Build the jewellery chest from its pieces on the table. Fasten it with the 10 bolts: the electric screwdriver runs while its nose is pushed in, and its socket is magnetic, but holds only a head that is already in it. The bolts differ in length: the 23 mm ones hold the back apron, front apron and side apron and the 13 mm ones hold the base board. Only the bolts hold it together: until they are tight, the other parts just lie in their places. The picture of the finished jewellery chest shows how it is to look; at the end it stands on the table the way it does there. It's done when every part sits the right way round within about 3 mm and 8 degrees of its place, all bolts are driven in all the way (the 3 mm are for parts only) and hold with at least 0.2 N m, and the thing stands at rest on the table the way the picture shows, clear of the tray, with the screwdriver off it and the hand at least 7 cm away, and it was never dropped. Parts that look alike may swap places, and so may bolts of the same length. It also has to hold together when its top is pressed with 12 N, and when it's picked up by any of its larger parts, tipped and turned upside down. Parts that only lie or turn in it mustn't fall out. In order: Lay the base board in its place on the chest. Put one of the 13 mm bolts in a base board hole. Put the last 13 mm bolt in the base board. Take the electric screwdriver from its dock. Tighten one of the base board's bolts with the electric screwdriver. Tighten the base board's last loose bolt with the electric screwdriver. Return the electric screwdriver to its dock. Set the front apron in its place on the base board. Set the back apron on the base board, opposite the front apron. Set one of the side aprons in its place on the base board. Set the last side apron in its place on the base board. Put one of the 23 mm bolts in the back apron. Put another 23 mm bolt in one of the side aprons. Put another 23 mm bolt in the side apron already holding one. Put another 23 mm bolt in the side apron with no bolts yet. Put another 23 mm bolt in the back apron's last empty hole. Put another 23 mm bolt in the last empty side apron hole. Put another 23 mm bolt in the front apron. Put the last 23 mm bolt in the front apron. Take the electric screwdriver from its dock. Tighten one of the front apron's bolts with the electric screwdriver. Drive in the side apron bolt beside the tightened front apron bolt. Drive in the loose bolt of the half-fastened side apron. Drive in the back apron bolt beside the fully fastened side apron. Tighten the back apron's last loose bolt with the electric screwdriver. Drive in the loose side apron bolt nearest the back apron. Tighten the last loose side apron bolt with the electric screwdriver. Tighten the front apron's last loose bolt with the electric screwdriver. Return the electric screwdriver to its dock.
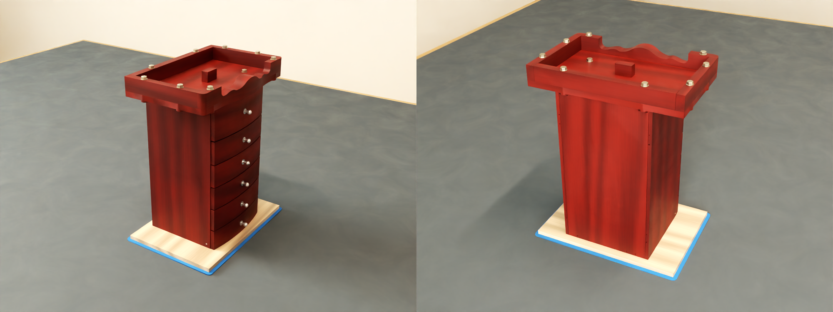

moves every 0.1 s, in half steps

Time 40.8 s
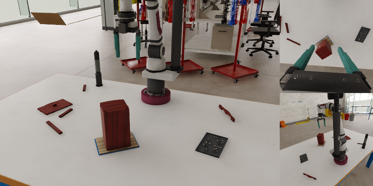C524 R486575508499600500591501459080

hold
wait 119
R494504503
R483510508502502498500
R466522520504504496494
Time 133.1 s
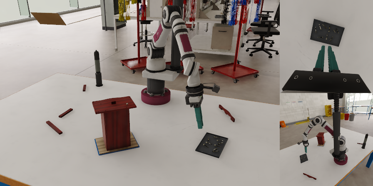C524 R560643479519598493467499406010

R540520462502436516500
R543524460502432518500
R541526458500434518500
R539528460498436518500
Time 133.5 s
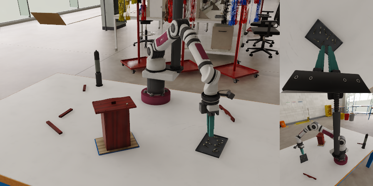C524 R569647471507600501513500401010

R536532464498444516500
R527536473497458510500
R516538482497474506500
R509532491
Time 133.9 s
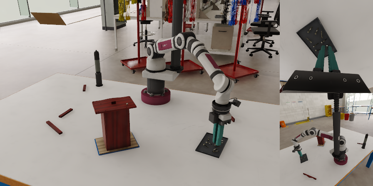C524 R574655466499600501539501408010

R504522496
hold
R500502500
hold
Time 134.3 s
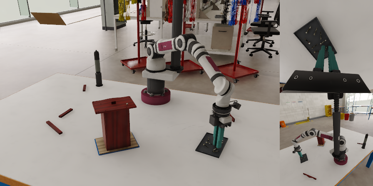C524 R574657466499600500539501408010

hold
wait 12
R500504500500502500500
R502510500500506500500
R502516500500510500500
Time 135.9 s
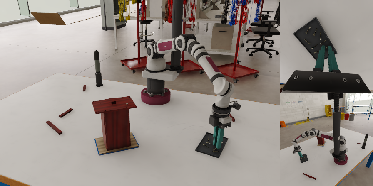C524 R574657466500600500538501407010

R502520498500510500500
R500518498500508500500
R500512500
R500508500
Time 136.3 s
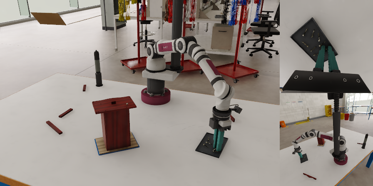C524 R574660466500600500532500405010

hold
R500506502500500500490
hold
hold
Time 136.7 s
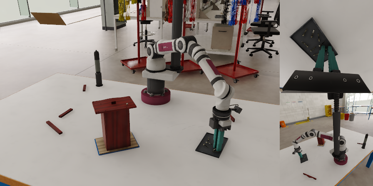C524 R574660466500600500532500405007

hold
hold
hold
hold
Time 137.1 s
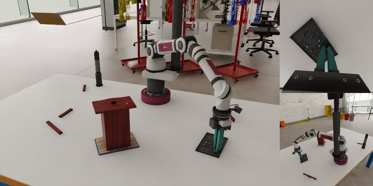C524 R574660466500600500532500405006

hold
hold
hold
hold
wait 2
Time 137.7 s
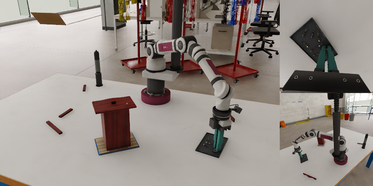C524 R574660466500600500532500405006

hold
hold
hold
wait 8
R498502502
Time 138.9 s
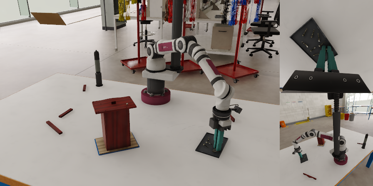C524 R574660466500600500532500405006

R498494502
R492478501502502496500
R484458500501506492500
R468444500502510486500
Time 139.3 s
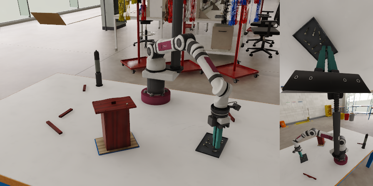C524 R573657466501600500531500405006

R452438501502514478500
R437438501501518470500
R432438500500522468500
R430438500498524468500
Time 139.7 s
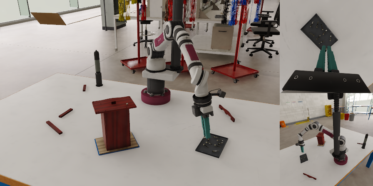C524 R561643466521598498518495402006

R434442501495522469500
R443452502495518475500
R460468500496514483500
R478482500499508492500
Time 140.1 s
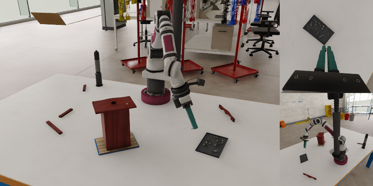C524 R549633466538592491503489401006

hold
R498498500
hold
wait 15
R498498502500500498500
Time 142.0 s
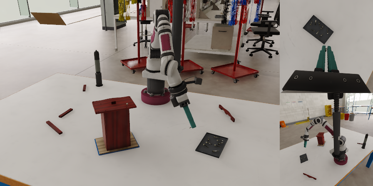C524 R548633466539592491501489401006

R488490501497504494500
R472480501495512487500
R449462502490520479500
R429446502485528472500
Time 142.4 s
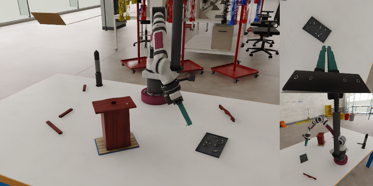C524 R543628466546587484493486401006

R417436503481534468500
R411434504480536466500
R407436504478540465500
R405438503476542465500
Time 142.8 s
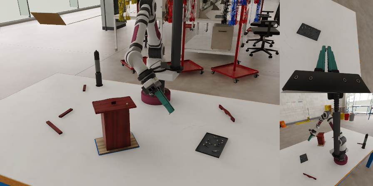C524 R525615467558570459464477410006

R401440505474544465500
R398444509472544465500
R396452511472548467500
R392460514473554469500
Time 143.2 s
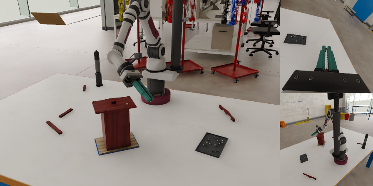C524 R506605469556548433436474428006

R387472520475558473500
R384484525479560475500
R388498530484556478500
R394508530490552481500
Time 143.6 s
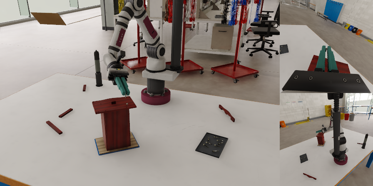C524 R481600474527525407407482468006

R400514529492546483500
R410518528492540485500
R427520526493534487500
R443520522495528489500
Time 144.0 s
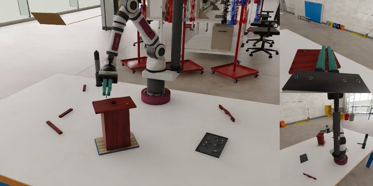C524 R462603481502518402400491496006

R464524514497518494500
R481526506498510496500
R492522501
R498516500
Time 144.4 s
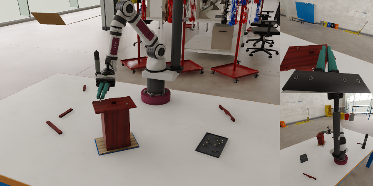C524 R457608483494516402400495506006

hold
hold
hold
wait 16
R502502500
